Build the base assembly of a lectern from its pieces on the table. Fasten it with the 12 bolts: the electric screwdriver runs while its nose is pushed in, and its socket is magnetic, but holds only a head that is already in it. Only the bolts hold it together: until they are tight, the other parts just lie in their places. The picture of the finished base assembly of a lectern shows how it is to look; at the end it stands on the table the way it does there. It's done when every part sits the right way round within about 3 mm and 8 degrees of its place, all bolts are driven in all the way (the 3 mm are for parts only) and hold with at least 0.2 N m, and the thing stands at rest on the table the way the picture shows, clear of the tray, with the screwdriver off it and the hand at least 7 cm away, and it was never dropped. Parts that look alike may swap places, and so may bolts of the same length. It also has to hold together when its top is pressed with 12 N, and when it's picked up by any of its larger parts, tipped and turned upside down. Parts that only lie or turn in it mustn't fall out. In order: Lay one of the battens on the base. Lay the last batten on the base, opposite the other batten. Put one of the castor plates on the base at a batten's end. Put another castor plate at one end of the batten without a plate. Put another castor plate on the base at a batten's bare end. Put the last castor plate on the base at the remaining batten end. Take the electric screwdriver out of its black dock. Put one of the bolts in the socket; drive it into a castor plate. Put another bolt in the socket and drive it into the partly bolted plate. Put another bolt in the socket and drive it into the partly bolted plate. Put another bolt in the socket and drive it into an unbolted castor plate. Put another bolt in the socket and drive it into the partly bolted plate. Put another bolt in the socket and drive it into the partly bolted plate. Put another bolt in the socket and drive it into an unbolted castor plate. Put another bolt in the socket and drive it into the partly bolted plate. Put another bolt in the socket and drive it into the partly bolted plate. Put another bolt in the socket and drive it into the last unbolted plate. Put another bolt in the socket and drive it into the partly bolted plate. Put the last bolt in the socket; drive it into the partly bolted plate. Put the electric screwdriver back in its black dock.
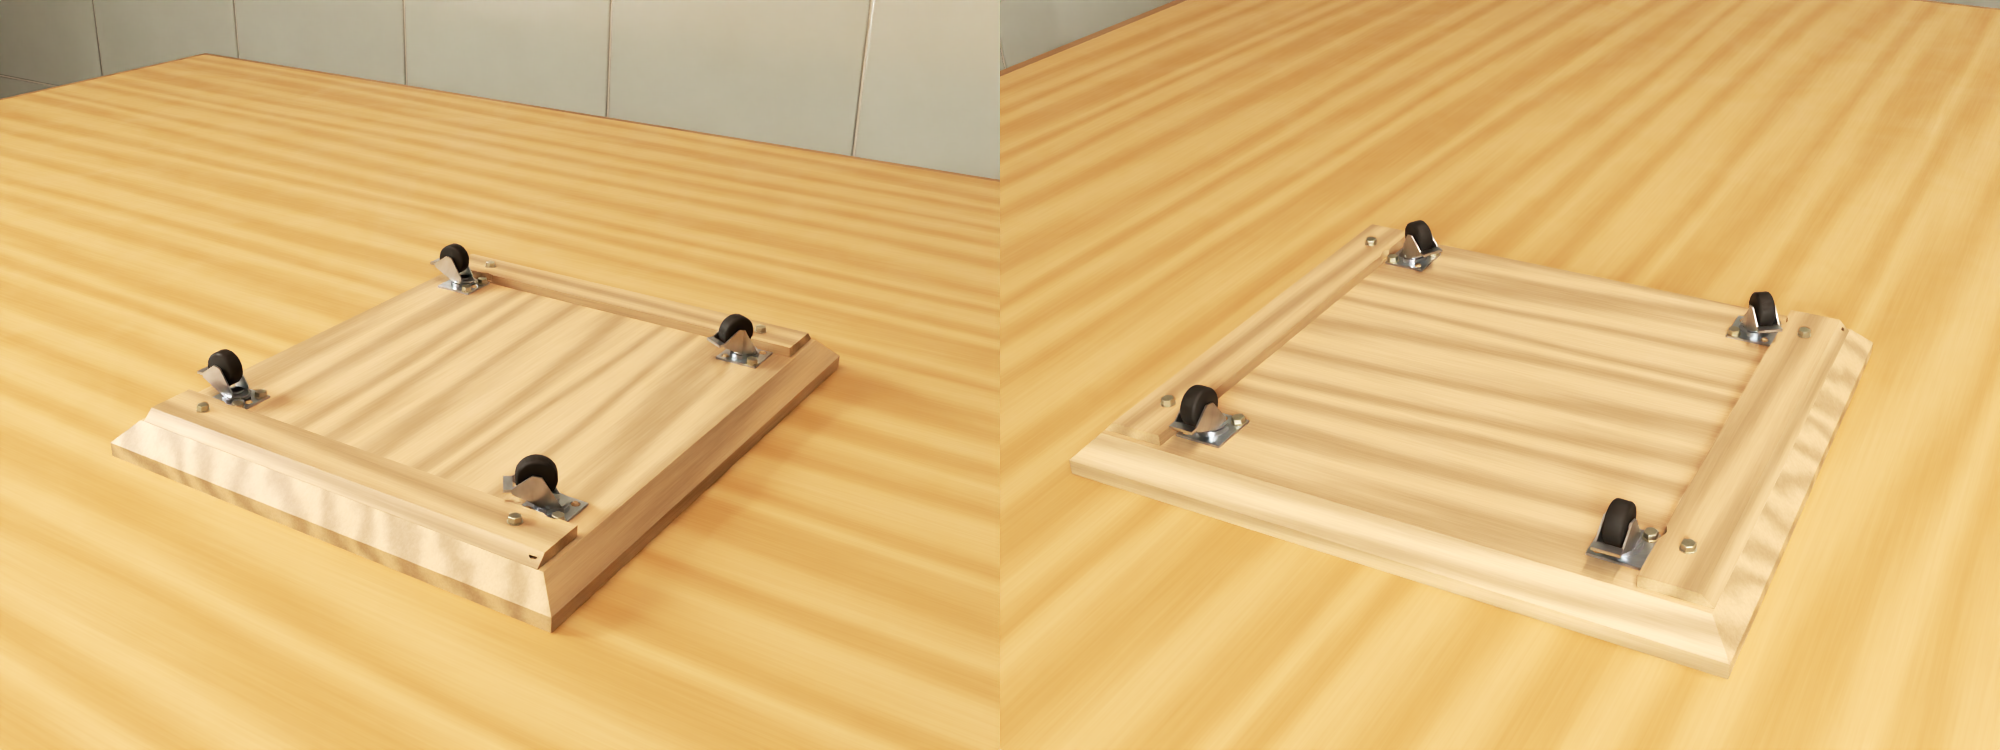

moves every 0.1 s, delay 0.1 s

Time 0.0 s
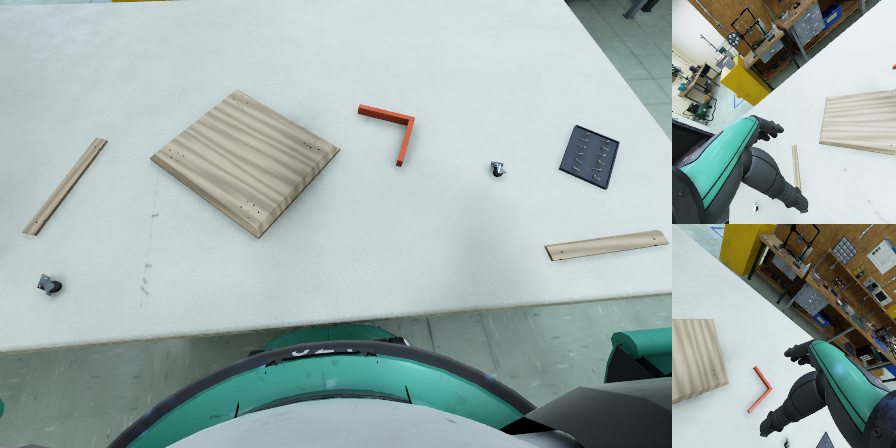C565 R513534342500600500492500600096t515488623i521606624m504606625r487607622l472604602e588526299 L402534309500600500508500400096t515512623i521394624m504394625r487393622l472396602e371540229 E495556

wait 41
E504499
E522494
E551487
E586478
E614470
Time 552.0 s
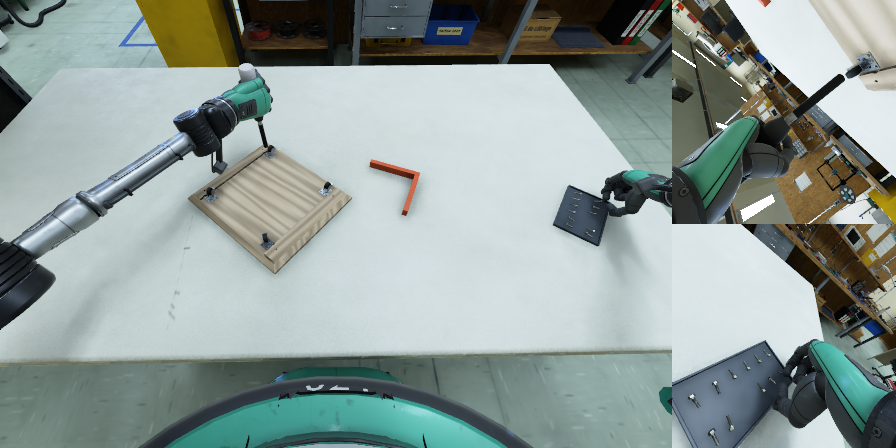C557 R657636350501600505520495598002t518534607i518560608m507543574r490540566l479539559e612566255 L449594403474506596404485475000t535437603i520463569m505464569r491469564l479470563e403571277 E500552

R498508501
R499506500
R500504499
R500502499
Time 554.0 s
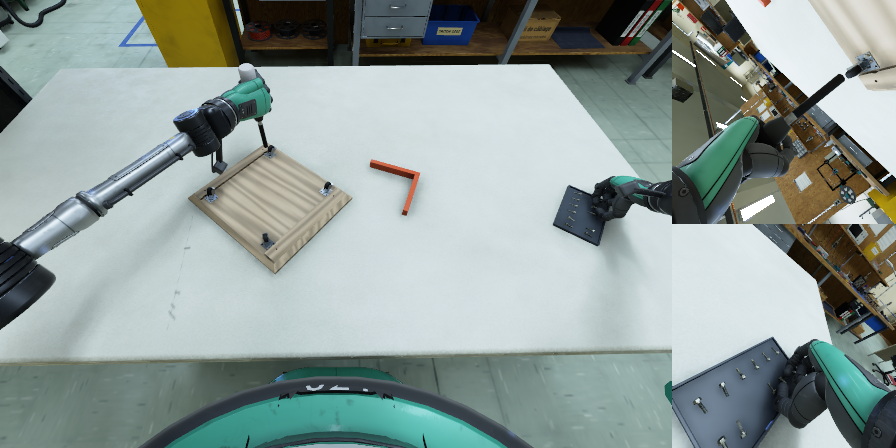C557 R656641351501600504521496598001t518535606i518559608m507543574r490540566l479539559e610567258 L449593404474506596404486475000t535437603i520463569m505464569r491469564l479470562e403571277 E500552

Rt501506498i501495498l501500497
Rm500500497r500500497
R501502499t500503499i500498499m500500497r500500497l501501498 Lr498490490
Ri500498499m500500497l500500498
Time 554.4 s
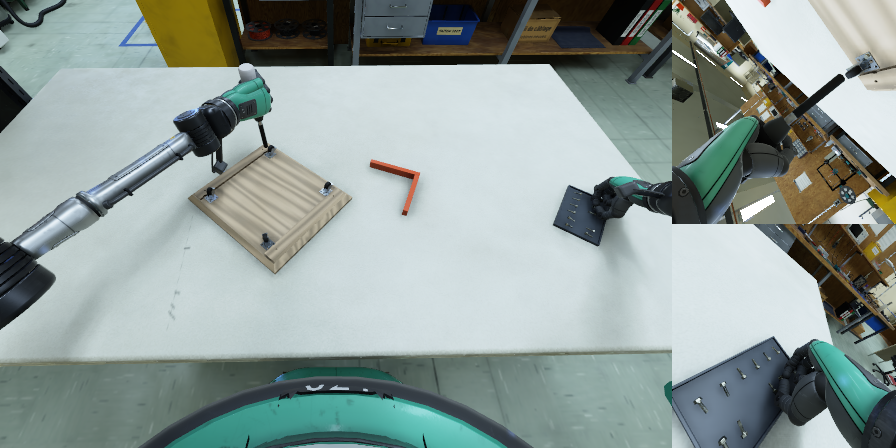C557 R656641351501600504521496598000t518540604i519554605m507543570r490540563l479539557e610567258 L449594403474506596404485475000t535437603i520463569m505464569r491469564l479470562e403571277 E500552

R500503499t500503499m500500497r500500497l500500498 Ll499491487
Ri501497500m500500497r500501497l500500498
Rm500500497l500501498 Lr499490490
Rm500500497r500501497l500501498
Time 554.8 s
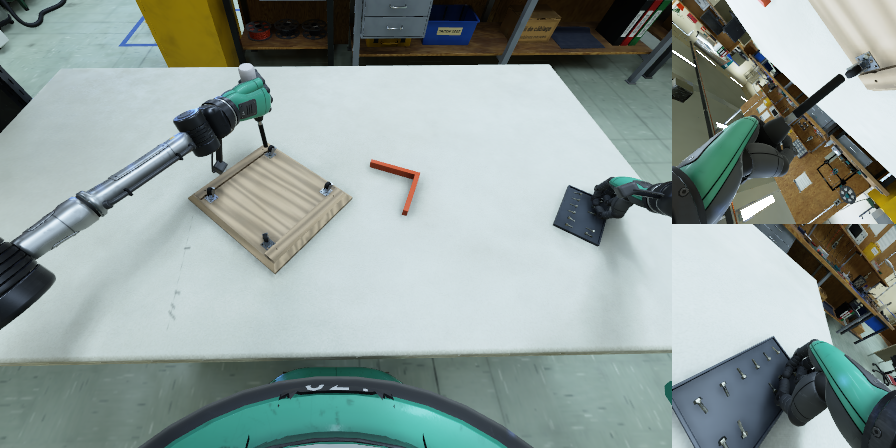C557 R656641351501600505521495598000t518540604i519554606m507543566r490541559l479540554e610567258 L449593404474506596404486475000t535437603i520463569m505464569r490469565l478470562e403571277 E500552

Rt500503499i500496499l500501498
Rm500501498r500501498
Rl500501499
R501503499499500500500m500501499r500501499
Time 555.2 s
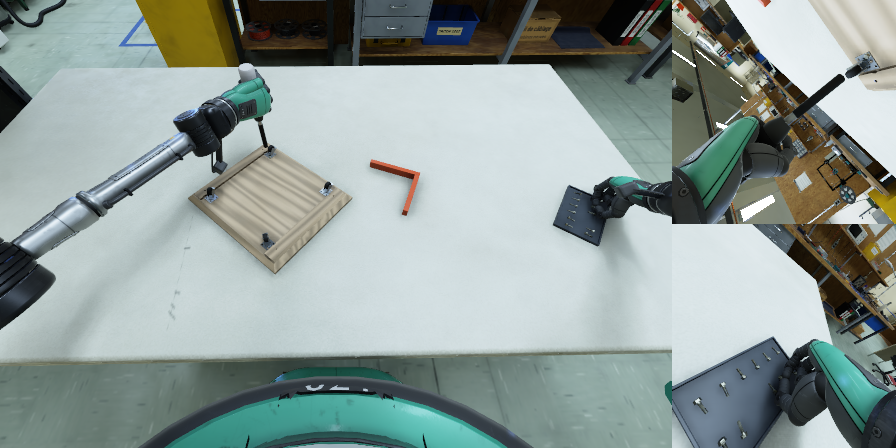C557 R656641351501600505521495598000t518540604i519554606m507544564r490542557l478541552e610567258 L449593404474506596404486475000t535437603i520463569m505464569r491469565l478470562e403571277 E500552

Rr500501499
Rt500504499 Ll500491486
hold
hold
Re490513503
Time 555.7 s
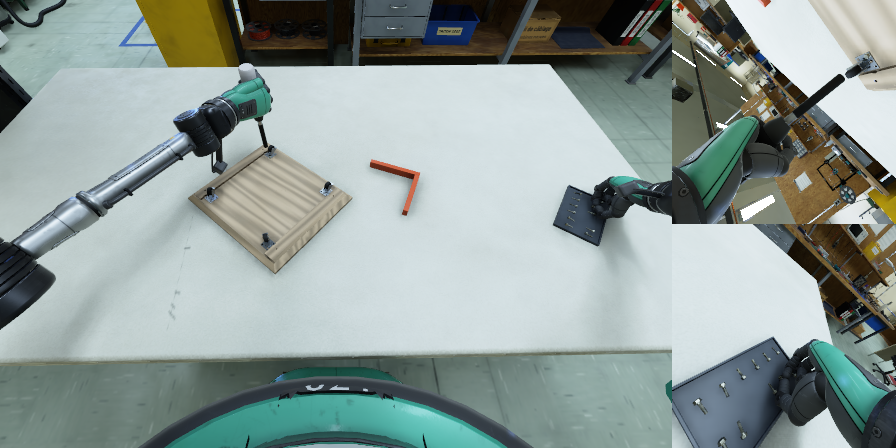C557 R656641351501600504521496598000t518540605i519554606m507545563r490543556l478542551e610567258 L449593404474506596404486475000t535437603i520463569m505464569r491469565l478470562e403571277 E500552

hold
R500501498i501496498
R500497498 Lr499490490
R500494499i501495498
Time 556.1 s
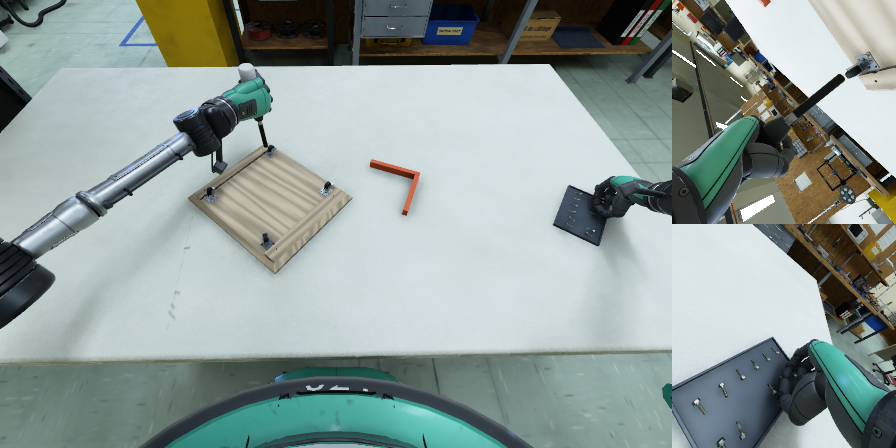C557 R656641351501600504521496598000t518541605i519554607m507545563r490543556l478542551e608570258 L449594403474506596404485475000t535437603i520463569m505464569r491469565l478470562e403571277 E500552

R500492499t500502500i500497499
R500494499t500502499m500500501r500500501l500500501 Lm501493489
Rt501504499i501496498
Rt501505498i501495497
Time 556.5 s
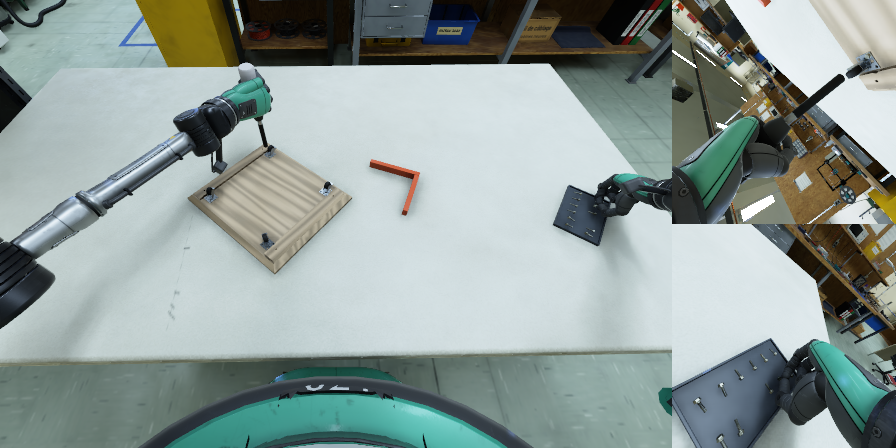C557 R656639350501600504521496598000t518541605i519553607m507545563r490542556l478542552e609570256 L449593403474506596404485475000t535437603i520463569m506464569r491469565l478470562e403571277 E500552

Rl501500500
R500499500i501494497m500500499r499501499 Ll500490486
Rl500500499
Lm500493488
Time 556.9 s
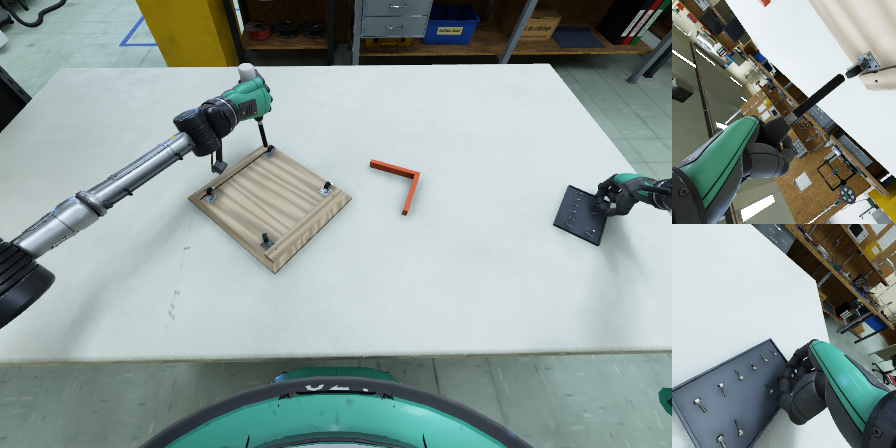C557 R656639350501600504521496598000t518541606i519553607m507545563r490543557l479542552e609570256 L449593403474506596404485475000t535437603i520463569m506464569r491469565l479470562e403571276 E500552

hold
hold
R500499500 L500496500
R500495500 L500489500
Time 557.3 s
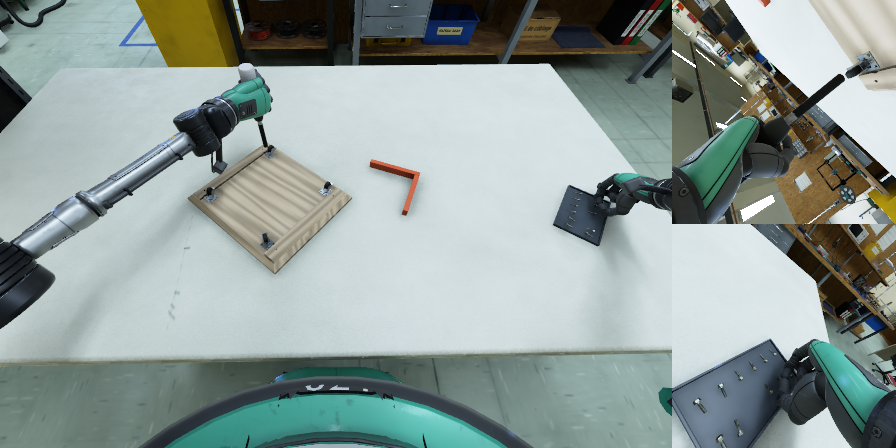C557 R656638350501600504521496598000t518541606i520553608m507545563r489543556l478542551e609570256 L449593403474506596404485475000t535437603i520463569m506464569r491469565l479470562e403571277 E500552

R500491500 L502480498500500499500
R499486499500500501500 L506472493500502498500m500493488
R492483497500499502500 L510471487501504496500
R480483494501499505500 L517481479502506494500
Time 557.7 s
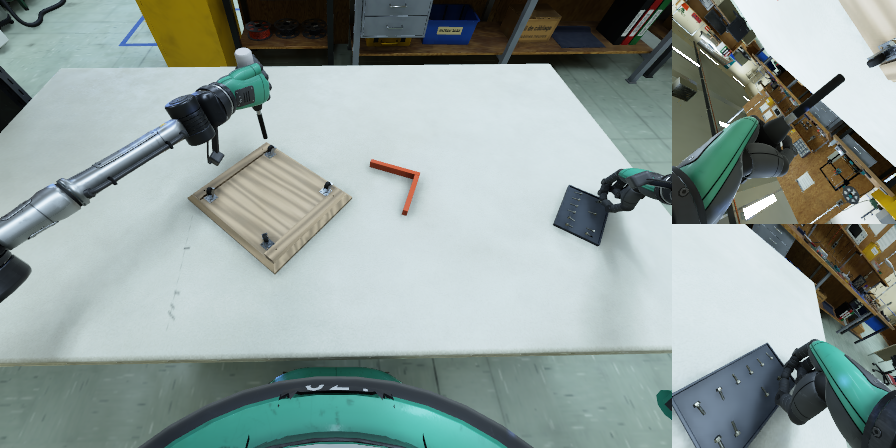C557 R654633350500600504521496598000t518541606i520553608m507545563r489543556l478542551e611569253 L452583401477506597403489477000t535437603i520463569m506464569r491469565l479470562e398566276 E500552

R467486490502498509500 L522491473502507492500
R457489487502498511500 L525494471502508491500m499493488
R453491486502497512500 L526494471503508490500
R452491486502497513500 L526494471503508490500
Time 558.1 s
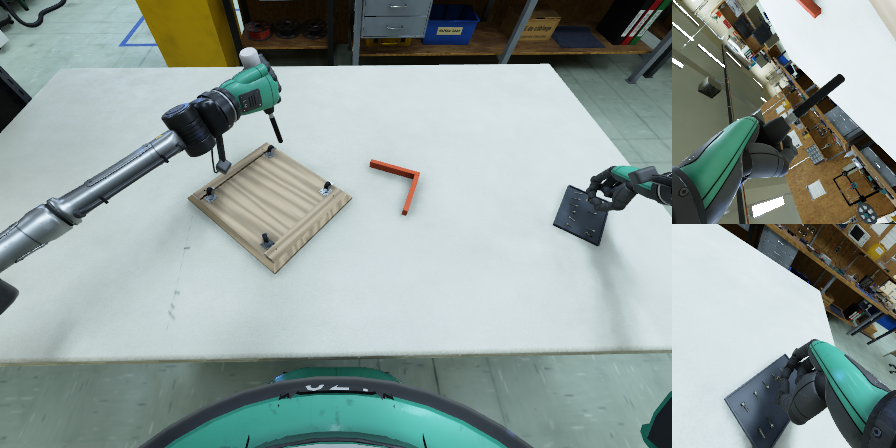C557 R637628346486599507518496598000t518541606i520553608m507545563r489543556l478542551e614569240 L463580389489504599401502488000t535437603i520463569m505464569r491469565l479470562e397573269 E500552

R453491487502497514500 L525495472503508491500l500491487
R452493487502497514500 L525495473503508491500m500493488
R451495487501497513500 L526495472503508491500
R452494487501497513500 L526494471503508491500
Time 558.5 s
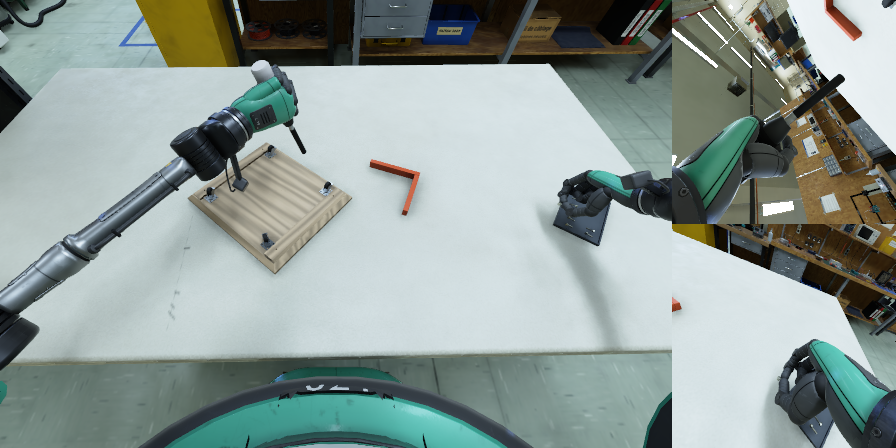C557 R615625340468594508515496599000t518541606i520553608m507545563r489543556l478542551e614571230 L474578377501501600401516501000t535437603i520463569m505464569r491469564l479470562e400581261 E500552

R453492486502498514500 L526494471503508491500
R454491486502498513500 L525494471503508491500
R454492486502497513500e493507483 L525493471503508491500
R453493486502497513500 L525494472503508491500i501491487
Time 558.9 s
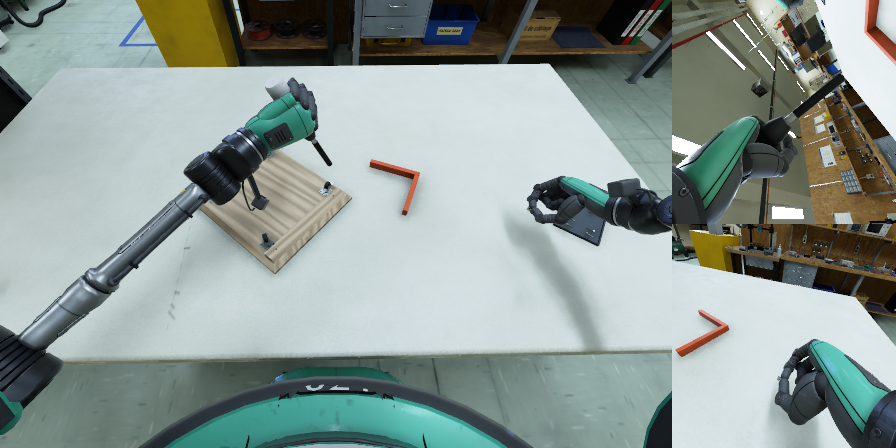C557 R594621335450586510512496599000t518541606i520553608m507545563r489543556l478542551e611574222 L486575364513495599405529514000t535437603i520463569m505464569r491468564l479470562e405589253 E500552

R452494485502497513500 L524495473502508491500
R453494486502497513500 L525496473502509491500
R453493487502497513500 L525496473503509491500m501493488
R452492488502497513500 L526496472503508491500
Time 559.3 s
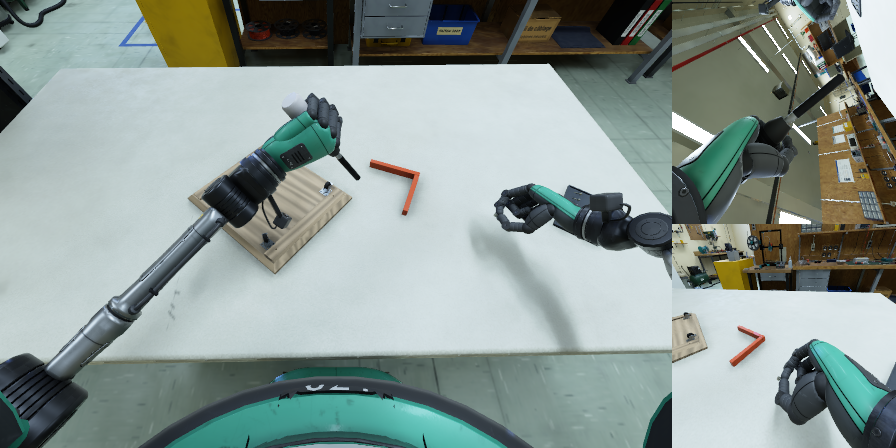C557 R573618329435575510509495599000t518541606i520552607m507545563r489543556l478542551e606579215 L497573352524488596413541527000t535437603i520463569m505464569r491468564l479470562e412595247 E500552

R452492488502497512500 L527496471503508491500
R452493488502498512500 L527497471503508491500
R455493488502498512500 L525498474502508492500
R461494490502498510500 L522500480501507493500m500493488
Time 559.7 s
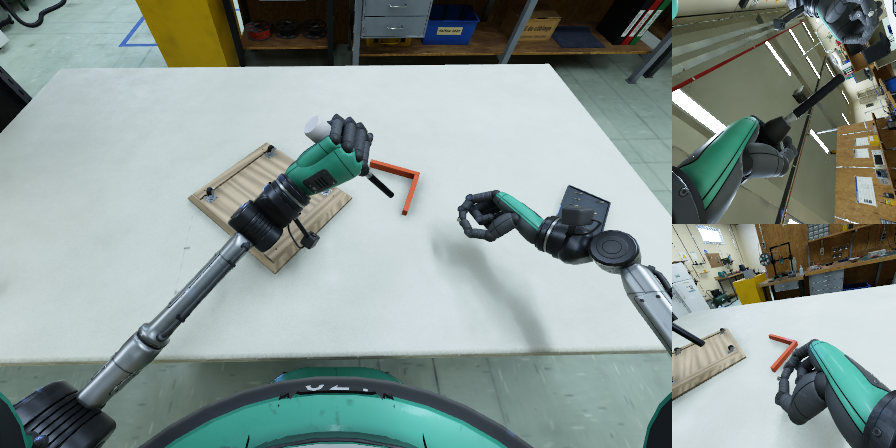C557 R552614324422562510507493600000t518541606i520552607m507545563r489543556l478542551e599584211 L509572340533480592422550539000t535437603i520463569m506464569r491468564l479470562e420599240 E500552

R468495492501498508500 L519503487501505495500i501492486
R476494495501499505500 L514506494l499491487
R484493497501499503500 L510507498
R489493498t501504498i500496497 L508507499
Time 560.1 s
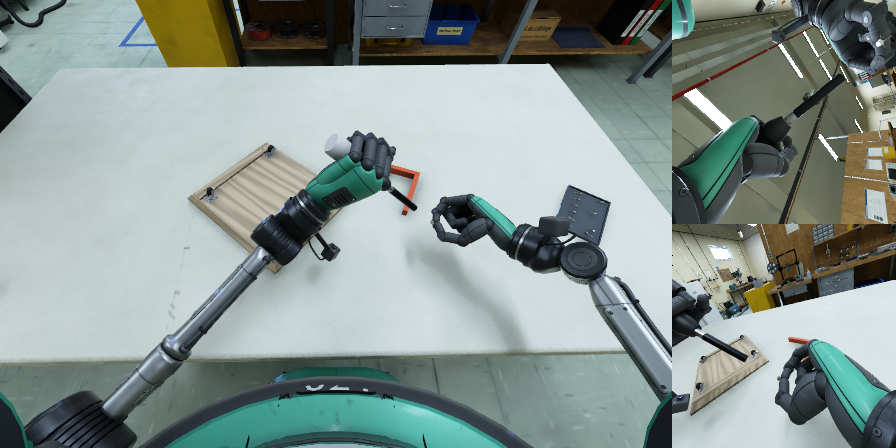C557 R541612321417555509505492600000t518541606i520552607m507545563r489543556l478542551e596586210 L515574336536477591427553542000t535437603i520463569m506464569r491468564l478470562e425601239 E500552

R492493500t501503498i500498498m500500501r500499501l501500501 L507506499
R494495500t500504498i500498499m500500502r500499502l501499502 L505505500
R496497500t500504498 L503503500
Rt500505498i501497499
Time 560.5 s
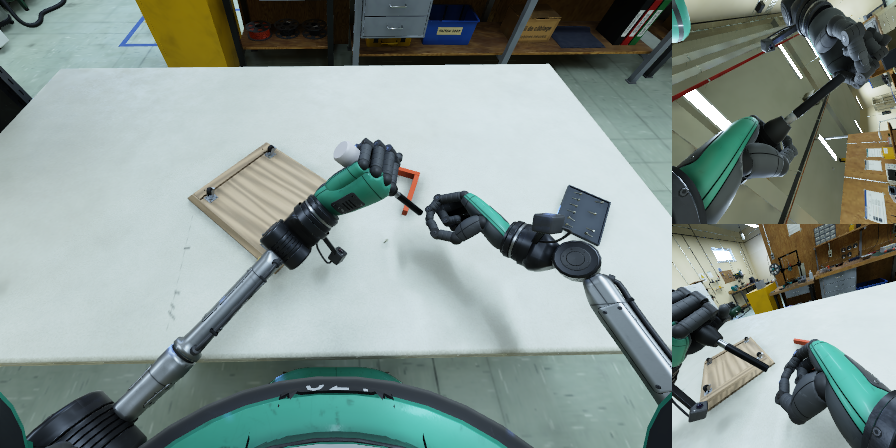C557 R538609321417555509505492600000t518542606i519552607m507544564r490542558l478541553e596586210 L518576336536477590427553543000t535437603i520463569m506464569r491468564l478470562e427601239 E500552

R501500500t500505497i501496498r500500499l500500499 L499498500l500491487
Rm500500499r500501498l500501499
Rt500505497i500495498l500501498
Rm500500498
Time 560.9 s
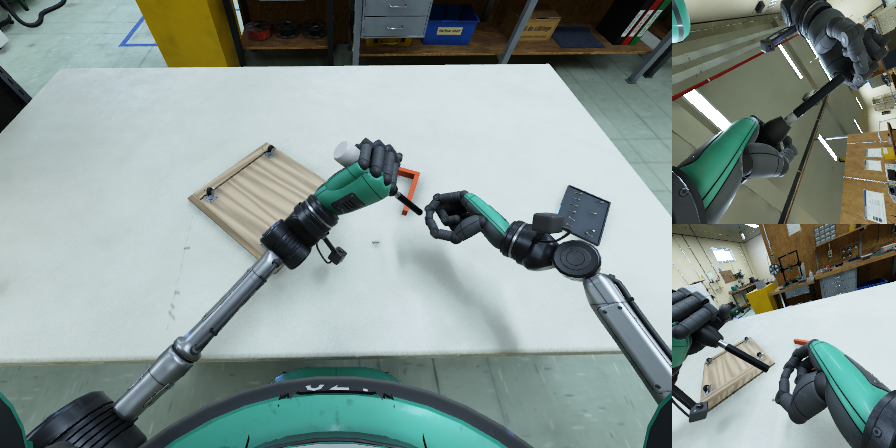C557 R538610321417555509505492600000t518542606i519551607m507544563r490543556l478542551e596586210 L517576336536477590427553543000t535437603i520463569m506464569r491468564l478470562e427601239 E500552

Lm499493488
Rt501506496
Ri501495497
Rm500501500 Lm500493488
hold
hold
hold
hold
hold
hold
hold
hold
hold
Ll501490487
Lm501493488
hold
hold
Lm500493488l500491487
hold
hold
Ll499491487
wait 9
Li502492486
hold
hold
hold
Li501492486m499493488
hold
hold
hold
Ll500491487
hold
Lm500493488
hold
hold
hold
hold
hold
Lm501493488
hold
hold
R500500501500500499500t501508495i501493496 L498499500
R498502506501498495500t502516490i503487491m500499502r500499501l501499501 L490499502499499504500
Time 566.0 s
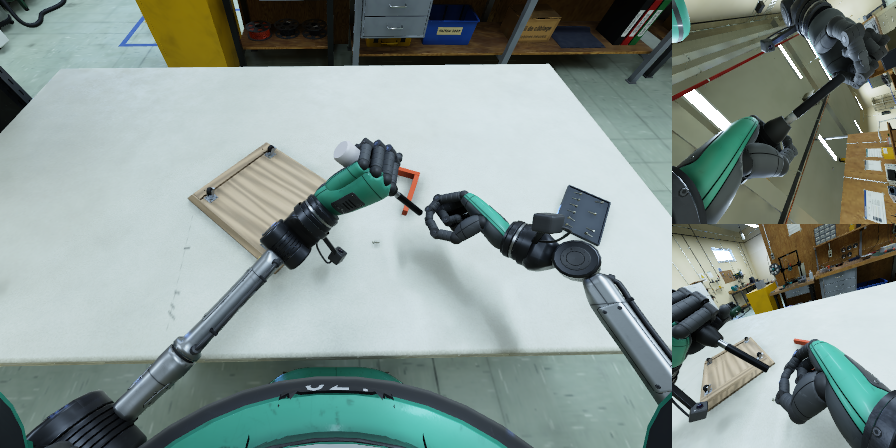C557 R538610321417555509505492600000t518542606i519551607m507545563r490543556l478542551e596586210 L517576336536477590426553543000t535437603i520463569m506464569r491468564l479470562e427601239 E500552

R496505512502495491500t503519487i504484488 L480498504499498508500
R494509520502492485500t502514491i503488492m500498503r500499502l501499502 L468497507498496512500
R492511526503490480500t501505496i501496497m499500504r500497504l501499505 L459497510497495515500i501492485m500493487
R492512529504490478500t500494500i499506500m499500508r500500505l500499505 L456497510497495517500
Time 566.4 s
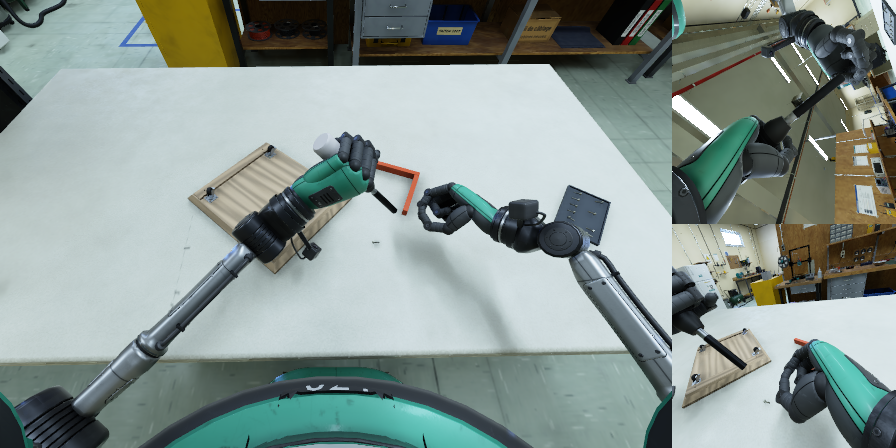C557 R536614329430571502492489599000t518542606i519551607m507544566r490541559l479540553e599587224 L504576339534485593416540537000t535437603i520463569m506464569r491468564l479470562e411596241 E500552

R492512529504490478500t500497500i500503501r500499504 L456497510498495518500
R492512528504490478500t500492501i499508501m500500505 L456497509498494517500l501490487
R492512526504490478500r500500502l500500502 L455496509497494517500l500490487
R492513526504490478500m500500502r500500502 L455497510497494517500m499493488
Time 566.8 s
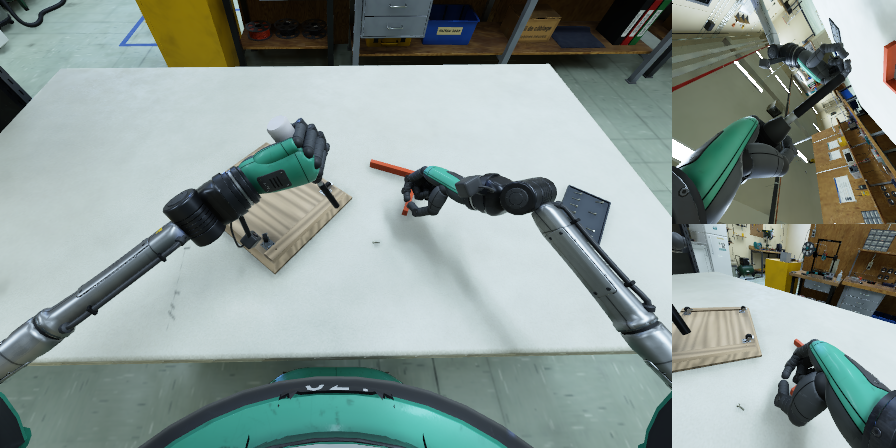C557 R534621341456590498473489596001t518536607i519559608m506544573r490540563l478540557e597587242 L485575343529497596406518529000t535437603i520463569m506464569r491468564l479470562e389579244 E500552

R492513527504490477500r500500502 L454498511497495517500
R491514527504490477500r500500502l500500501 L455498511497495518500
R490514526504490479500 L457497510497495517500l500491487
R492511521503491483500r500500501 L465497508498495514500i500492486m500493488
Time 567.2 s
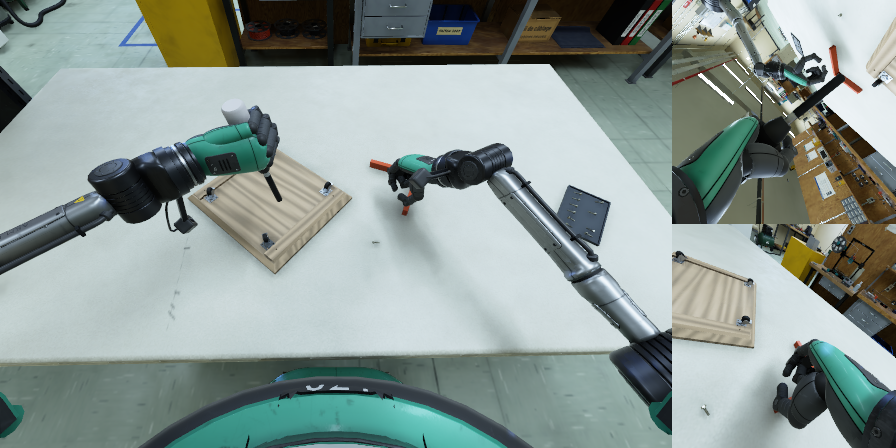C557 R532628353488599498456496590003t518534607i518560608m506544574r490541565l478540559e590587259 L465574348521506597403494522000t535437603i520463569m505464569r491468564l479470562e375555246 E500552

R494508515502494487500l501499501 L474498506498496510500
R497504508502497493500 L486498503499498505500
L495499500i501492486
hold
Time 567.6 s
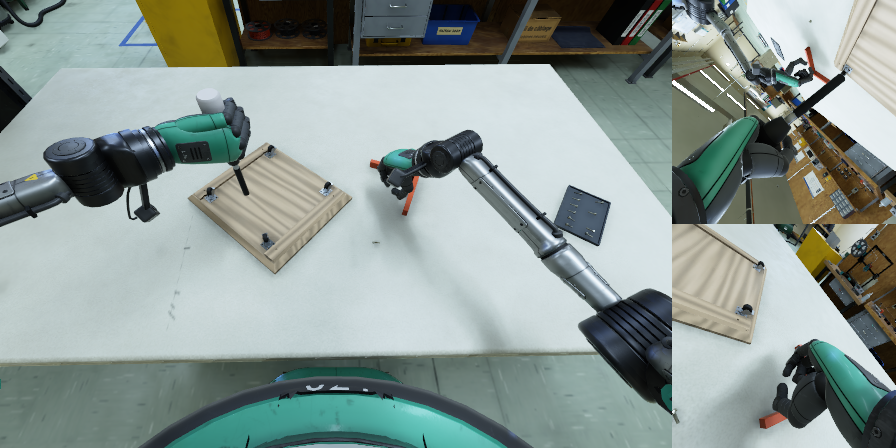C557 R531630357501600500450500587003t518534607i518560608m506544574r490540566l479539560e586586264 L458574350517509598403485518000t535437603i519463569m505464569r491468564l479470562e373546246 E500552

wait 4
Ll499491487
hold
hold
Lm501493488
hold
hold
Li502492486
hold
Ll500491487
hold
Li501492486m500493489
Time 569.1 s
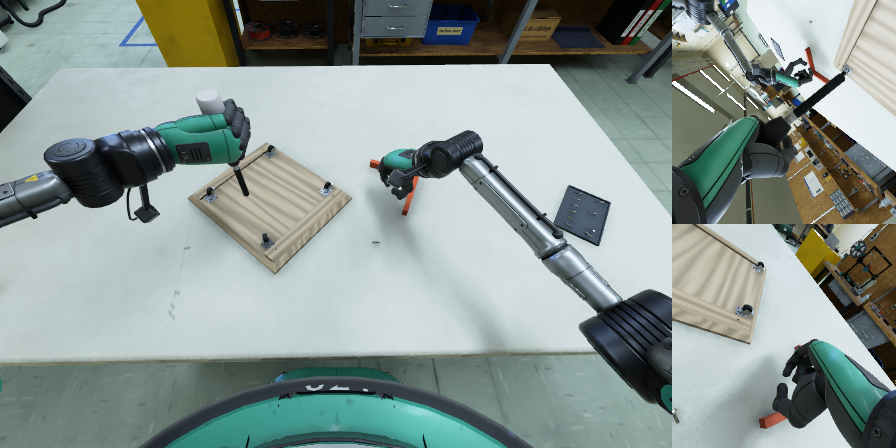C557 R531630357500600500450500587003t518534607i518560608m506544574r490540566l479539560e586586264 L458574350517509598403485518000t535437603i520463569m506464569r491468564l478470562e373546246 E500552

hold
R499501495500502500500
R497502486501506500500
R494504474502512501500
R491505463503517501500 Lm499493489
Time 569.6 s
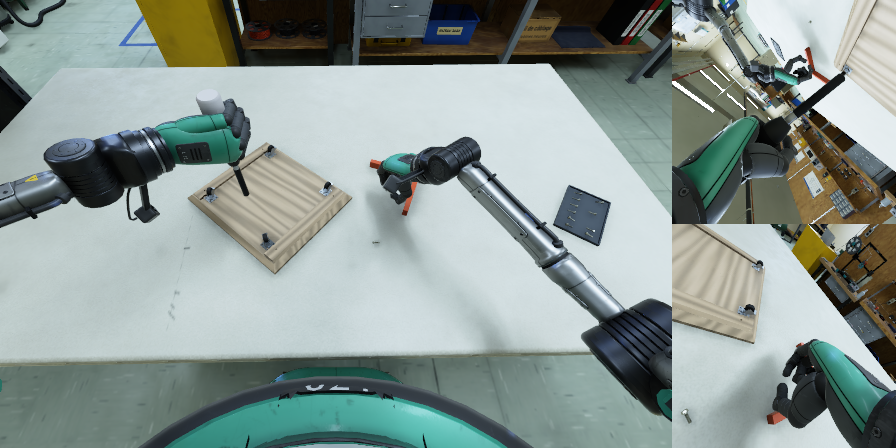C557 R529631351500600502459498591003t518534607i518560608m506544574r490540566l479539560e587588258 L458574350517509598403485518000t535437603i520463569m506464569r491468564l478470562e373546246 E500552

R490506456503520501500
R490507454503522501500
R490507458503520500500
R492506467502516500500
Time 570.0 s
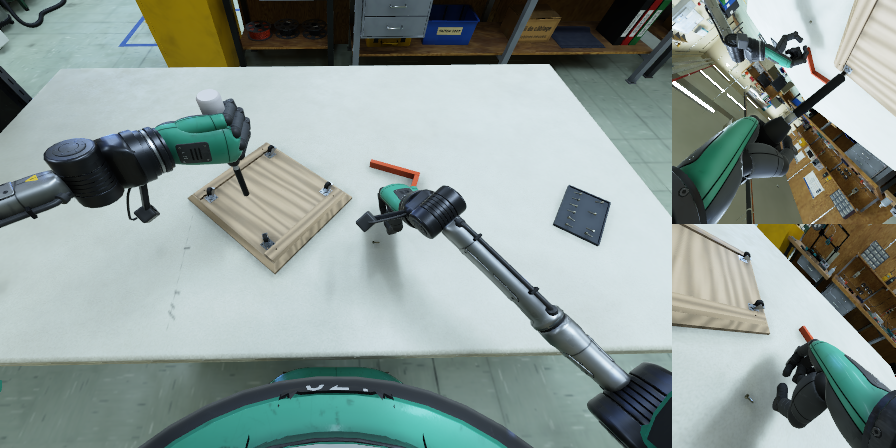C557 R525633333499600507488493599003t518534607i518560608m506544574r490540566l479539560e585595241 L458574350517509598403485518000t535437603i520463569m505464569r491468564l478470562e373547246 E500552

R495504479501510500500
R498502491
R499501498500501500500 Lm500493488
hold
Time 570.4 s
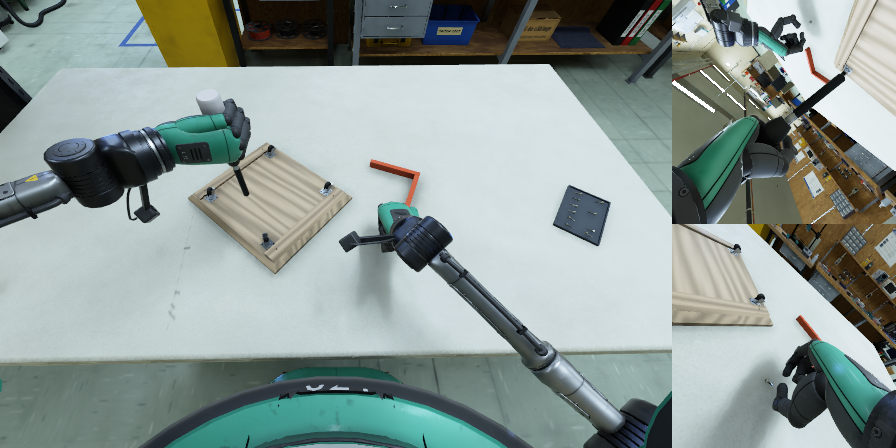C557 R524634328499600508497492600003t518534607i518560608m506544574r490540566l479539560e582597236 L458574350517509598403485518000t535437603i520463569m505464569r491468564l478470562e373547246 E500552

R500500499 Ll501490487
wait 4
Ll500491487
hold
Li500492487m501493488l499491487
Ll500491487
Ll500491487
R499502500500501500500
R497504500
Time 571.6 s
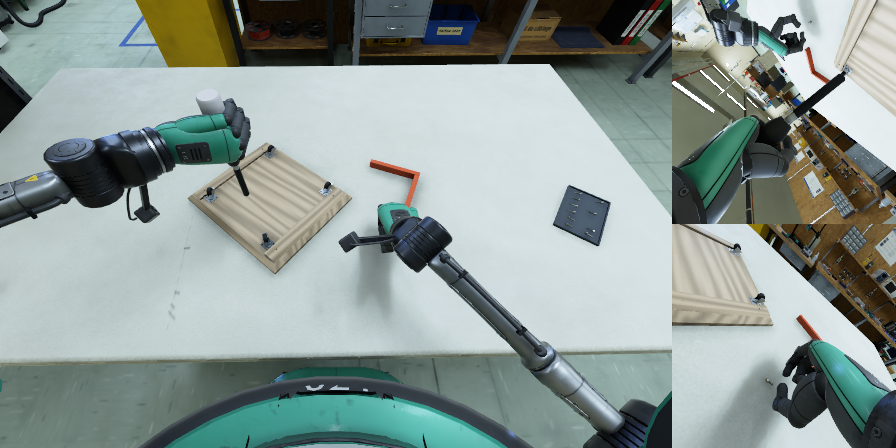C557 R524635328500600508497492600003t518534607i518560608m506544574r490540566l479539560e582597236 L458574350517509598403485518000t535437603i519463569m506464569r491468564l479470562e373546246 E500552

R495507499500502500500 Li501492486m500493488
R495508499500503500500
R496509499
R498508500500501499500 Ll499491487
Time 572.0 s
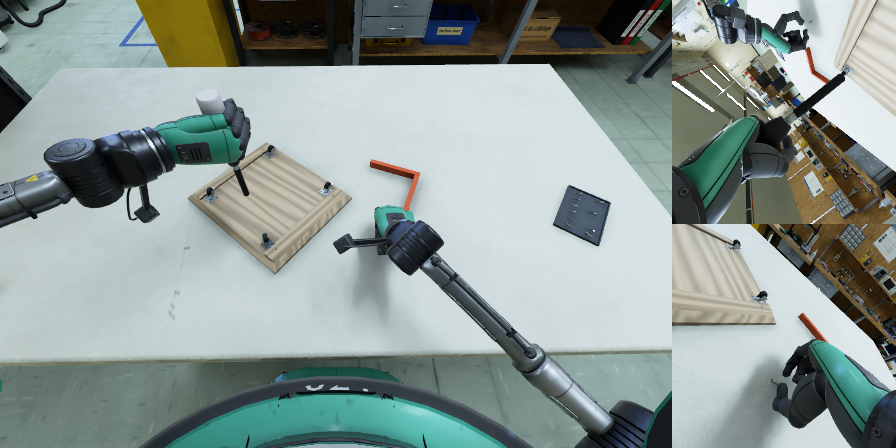C557 R522638327500600508501492600003t518534607i518560608m506544574r490540566l479539560e579598236 L458574350517509598403485518000t535437603i520463569m506464569r491468564l479470562e373546246 E500552

R500506500 Ll500491487
R501504500
hold
R500500500
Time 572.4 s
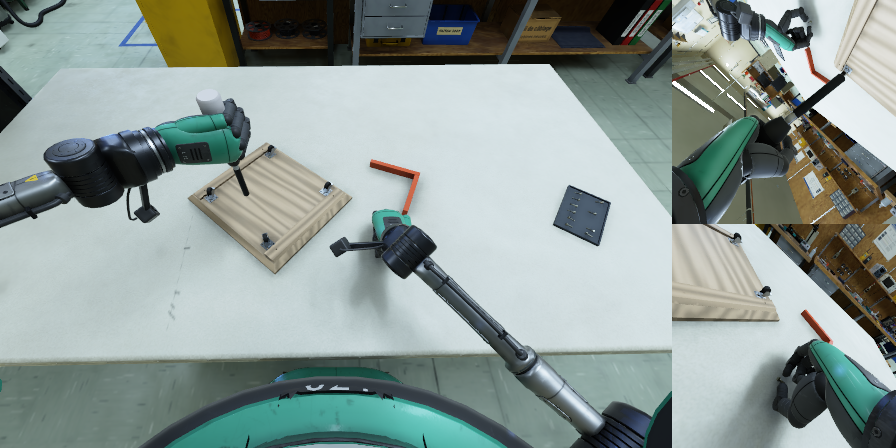C557 R521640327501600508501492600003t518534607i518560608m506544574r490540566l479539560e579599235 L458574350517509598403485518000t535437603i520463569m506464569r491468564l478470562e373546246 E500552

Li502492486
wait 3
R500500500 Lm499493488
R500501500
R500502500
R500503499
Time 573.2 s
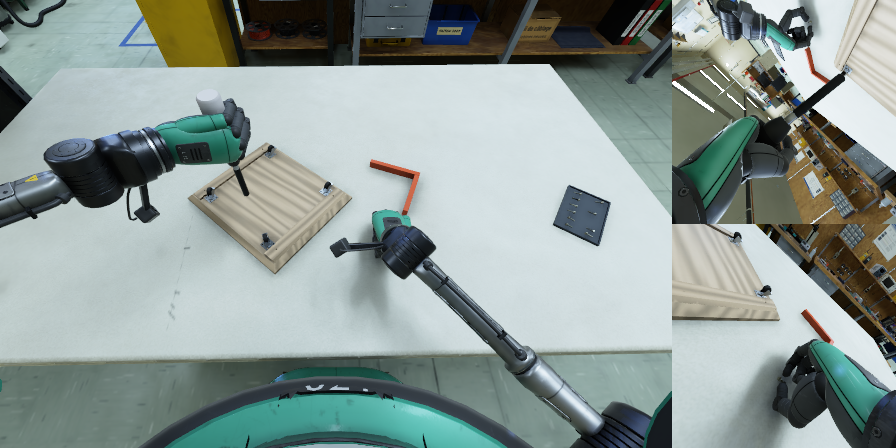C557 R521641328501600508501492600003t518534607i518560608m506544574r490540566l479539560e579599235 L458574350517509598403485518000t535437603i520463569m505464569r491468564l478470562e373546246 E500552

R500503499
R500503499 Li501492486m500493488
hold
Ll499491487
hold
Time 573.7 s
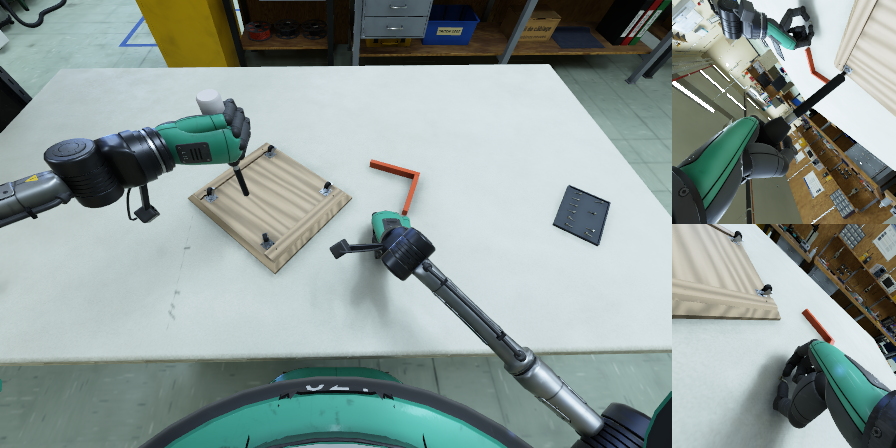C557 R521641328501600508501492600002t518535606i518560608m506544574r490540566l479539560e578599235 L458574350517509598403485518000t535437603i520463569m505464569r491468564l478470562e373547246 E500552

Rt500501500i500497499m500500499r500500499l500500499
R501503500t501504499i501495498m500500497r500500497l500500497
Rt501505498i501494497l501500497
Rt501505498m500500497r500500497
Ri500497499m500500497r500500497l501501497 Ll500491487
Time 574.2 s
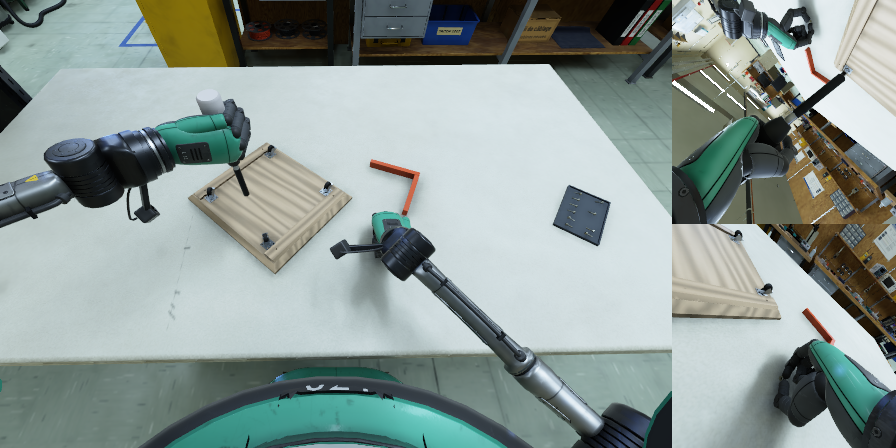C557 R521642327501600508501492600000t518539604i519554605m506544571r490540563l479539557e579599235 L458574350517509598403485518000t535437603i520463569m505464569r491468564l478470562e373547246 E500552

R500501500t500502500m500500497l500500497 Lm501493488
Rm500500497r500500497
R500502500t500503500i500497500m500500497r500501497l500500498
Rm500500497l500501498
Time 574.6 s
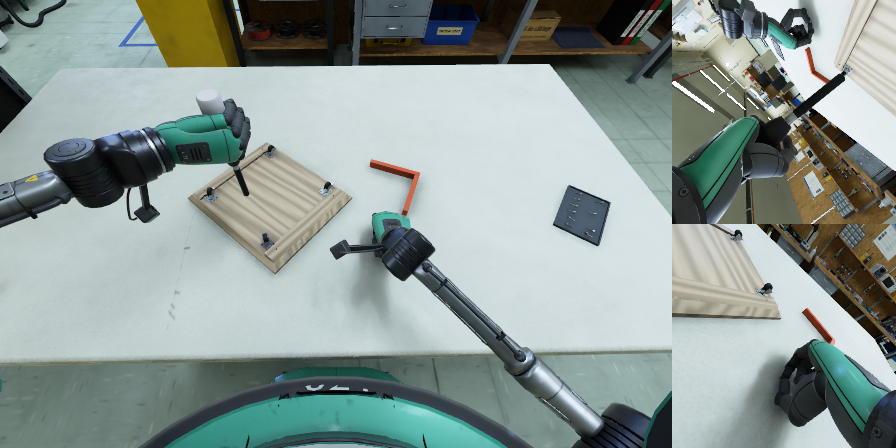C557 R521642328501600508501492600000t518540604i519554606m506544567r490540559l479539554e578599235 L458574350517509598403485518000t535437603i520463569m506464569r491468564l478470562e373546246 E500552

Rm500500497r500501497 Lm500493488
Rt500504499i500496499m500500497l500501499
Rt500501501i500499500m500501498r500501499l500501499
Rm500501501r500501500l500501500 Li500492486
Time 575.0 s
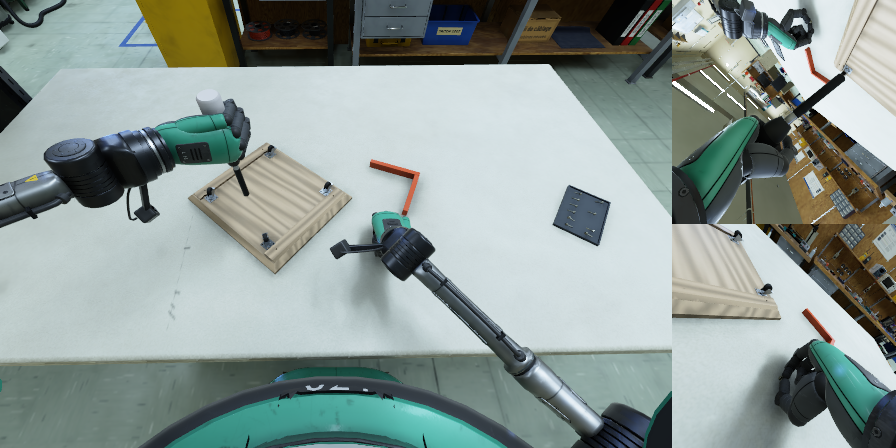C557 R521642328500600508501492600000t518540604i519553606m506544564r490541557l479540552e578599235 L458574350517509598403485518000t535437603i520463569m506464569r491468564l478470562e373547246 E500552

Rt500501500m500500502r500501501l500500501
Rm500500503r500500502
Rl500500502
hold
Li501492486l500490487
